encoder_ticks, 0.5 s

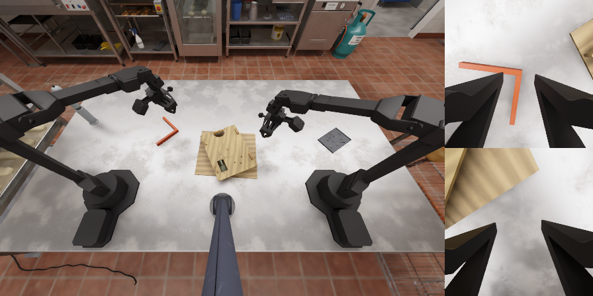R joints 47 6 108 0 66 -12, 311 -204 853, 0 0 -100, 85 -52 0, 43. L joints 34 4 100 1 65 -6, 398 236 908, 14 -11 -98, -64 -76 0, 30. Head 0 60. Camera -93 0 1412, 50 0 -87, 0 -100 0
2581,2117,3277,2045,2796,1916,43,2438,2099,3184,2058,2789,1977,30,2048,2730

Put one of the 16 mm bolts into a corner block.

2505,2117,3287,2046,2787,2066,43,2438,2099,3184,2058,2789,1977,30,2048,2730
